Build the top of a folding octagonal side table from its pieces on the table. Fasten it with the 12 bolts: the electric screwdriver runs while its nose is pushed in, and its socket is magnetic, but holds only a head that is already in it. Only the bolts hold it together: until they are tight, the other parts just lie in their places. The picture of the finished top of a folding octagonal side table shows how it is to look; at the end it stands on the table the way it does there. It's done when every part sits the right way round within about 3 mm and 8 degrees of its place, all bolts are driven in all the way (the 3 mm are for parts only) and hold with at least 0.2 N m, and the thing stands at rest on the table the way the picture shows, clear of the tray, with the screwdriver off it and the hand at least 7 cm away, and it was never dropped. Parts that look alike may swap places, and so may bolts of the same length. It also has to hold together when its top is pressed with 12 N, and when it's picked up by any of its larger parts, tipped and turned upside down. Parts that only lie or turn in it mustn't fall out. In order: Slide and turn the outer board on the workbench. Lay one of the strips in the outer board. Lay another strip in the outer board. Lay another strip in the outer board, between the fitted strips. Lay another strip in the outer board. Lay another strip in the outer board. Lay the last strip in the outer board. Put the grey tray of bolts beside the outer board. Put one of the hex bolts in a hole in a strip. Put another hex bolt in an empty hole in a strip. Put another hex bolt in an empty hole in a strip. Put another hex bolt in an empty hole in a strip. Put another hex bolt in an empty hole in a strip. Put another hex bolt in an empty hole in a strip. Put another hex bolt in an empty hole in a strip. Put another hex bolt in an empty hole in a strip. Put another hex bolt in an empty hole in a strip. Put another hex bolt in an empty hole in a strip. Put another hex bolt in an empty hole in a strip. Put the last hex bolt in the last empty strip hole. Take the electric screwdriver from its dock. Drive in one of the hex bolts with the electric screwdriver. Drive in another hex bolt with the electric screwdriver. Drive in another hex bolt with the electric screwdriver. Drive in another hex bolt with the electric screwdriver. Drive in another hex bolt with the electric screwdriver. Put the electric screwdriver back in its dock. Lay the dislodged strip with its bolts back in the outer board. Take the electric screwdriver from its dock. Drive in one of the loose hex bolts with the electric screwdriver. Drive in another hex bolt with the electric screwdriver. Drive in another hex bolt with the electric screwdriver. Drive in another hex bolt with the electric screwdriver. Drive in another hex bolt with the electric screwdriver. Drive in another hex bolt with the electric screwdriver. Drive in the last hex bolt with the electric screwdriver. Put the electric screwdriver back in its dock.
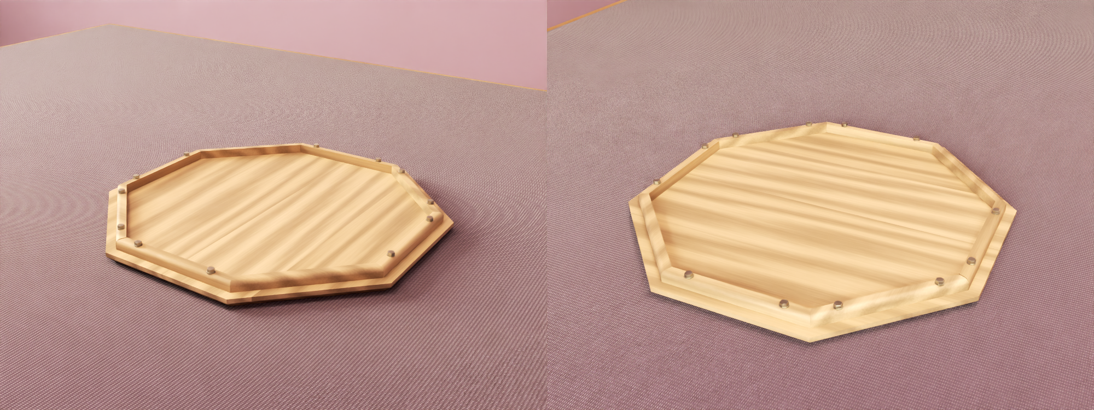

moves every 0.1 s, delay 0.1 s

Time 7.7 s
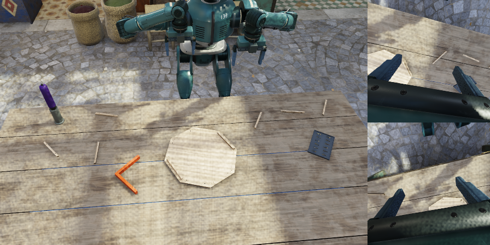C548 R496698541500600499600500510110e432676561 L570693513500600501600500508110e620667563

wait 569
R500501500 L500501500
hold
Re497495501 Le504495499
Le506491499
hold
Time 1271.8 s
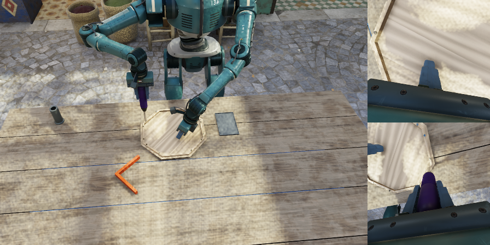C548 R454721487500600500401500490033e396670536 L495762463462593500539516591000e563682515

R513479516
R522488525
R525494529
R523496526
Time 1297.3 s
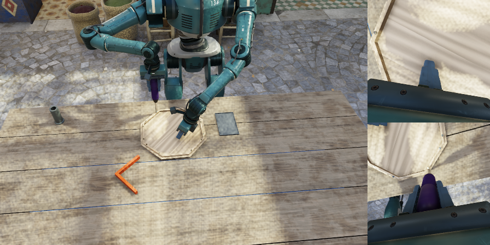C548 R466724504501600500401501490033e397673535 L495762463462593500539516591000e563683515

hold
hold
hold
hold
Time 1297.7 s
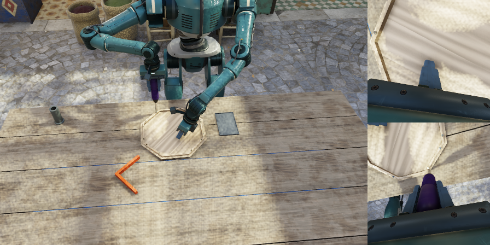C548 R466724504501600500400501490033e397673535 L495762463462593500539516591000e563683515

hold
hold
hold
hold
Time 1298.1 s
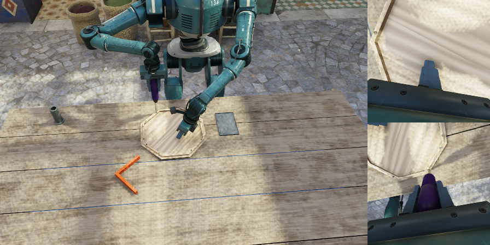C548 R466724504500600500400500490033e397673535 L495762463462593500539516591000e563683515

hold
hold
hold
hold
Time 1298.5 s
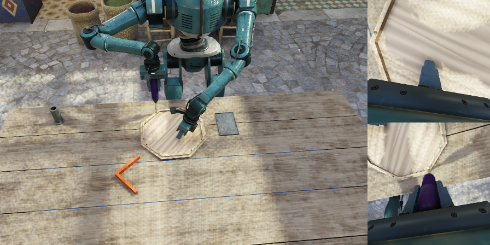C548 R466724504501600500400501490033e397673535 L495762463462593500539516591000e563683515

hold
hold
hold
hold
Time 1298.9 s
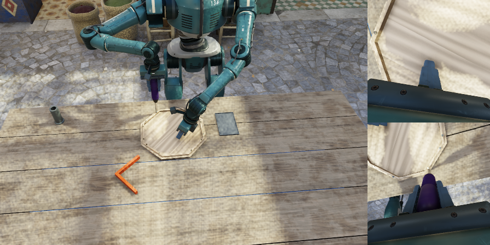C548 R466724504500600500400500490033e397673535 L495762463462593500539516591000e563683515

hold
hold
hold
hold
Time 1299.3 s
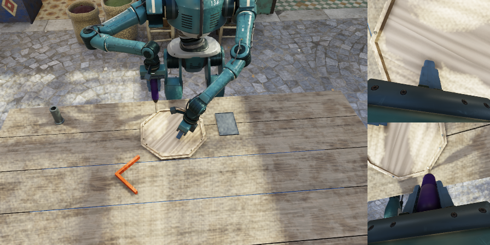C548 R466724504500600500400500490033e397673535 L495762463462593500539516591000e563683515

hold
hold
hold
hold
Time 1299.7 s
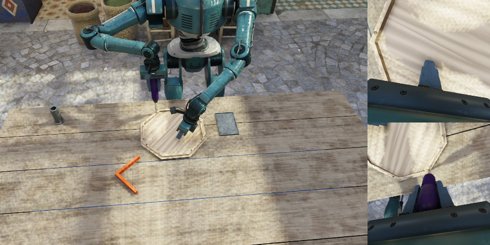C548 R466724504500600500400500490033e397673535 L495762463462593500539516591000e563683515

hold
hold
hold
hold
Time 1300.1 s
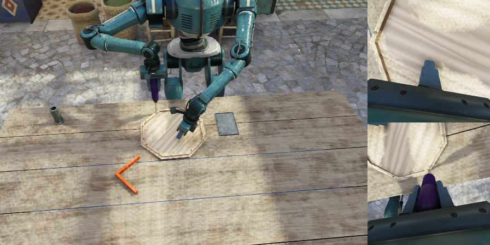C548 R466724504500600500400500490033e397673535 L495762463462593500539516591000e563683515

hold
hold
hold
hold
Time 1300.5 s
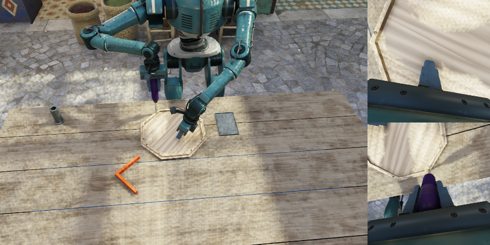C548 R466724504500600500400500490033e397673535 L495762463462593500539516591000e563683515

hold
hold
hold
hold
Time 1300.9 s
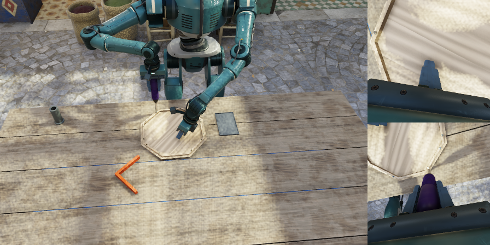C548 R466724504500600500400500490033e397673535 L495762463462593500539516591000e563683515

hold
hold
hold
hold
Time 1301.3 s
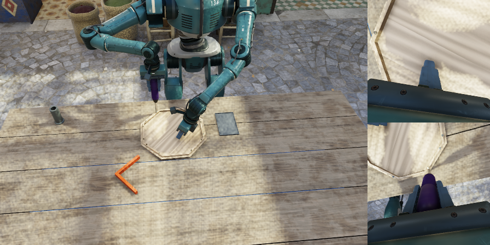C548 R466724504501600500400501490033e397673535 L495762463462593500539516591000e563683515

hold
hold
hold
hold
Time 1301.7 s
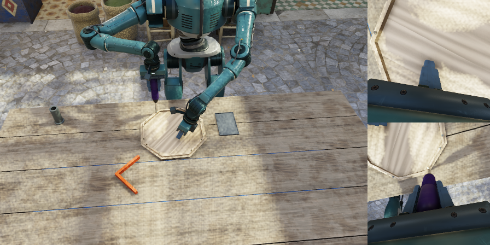C548 R466724504501600500401501490033e397673535 L495762463462593500539516591000e563683515

hold
hold
hold
hold
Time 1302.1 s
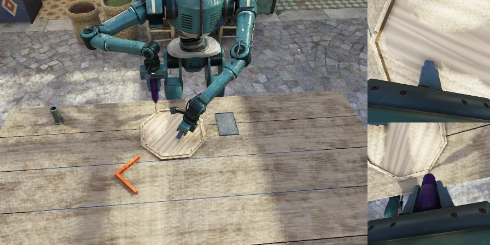C548 R466724504501600500400501490033e397673535 L495762463462593500539516591000e563683515

hold
hold
hold
hold
